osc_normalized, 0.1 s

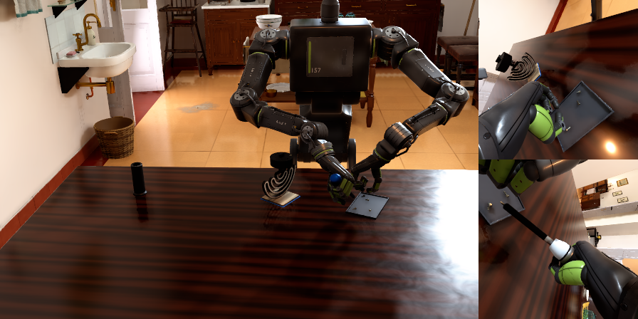R 642 0 95, 52 -22 -83, 31 95 -5, 0, tips 35 63 103, 20 37 70, 6 36 69, -9 31 65, -21 30 63. L 469 104 46, 20 0 -98, 51 86 10, 0, tips 17 -36 107, 18 -58 108, 6 -43 74, -10 -40 66, -21 -39 59. Base. Camera 1986 -103 828, -91 -11 -40, -11 99 -4

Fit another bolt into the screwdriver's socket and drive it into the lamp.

[0.053, 0.024, 0.106, 0.014, -0.068, 0.131, 1.00, 0.000, 0.000, 0.000, 0.000, 0.000, 0.000, 0.000, 0.000, 0.000, 0.000, 0.000, 0.000, 0.000, 0.000, 0.000, 0.000, 0.000, 0.000, 0.000, 0.000, 0.000, 1.00, 0.000, 0.000, 0.000, 0.000, 0.000, 0.000, 0.000, 0.000, 0.000, 0.000, 0.000, 0.000, 0.000, 0.000, 0.000, 0.000, 0.000, 0.000]
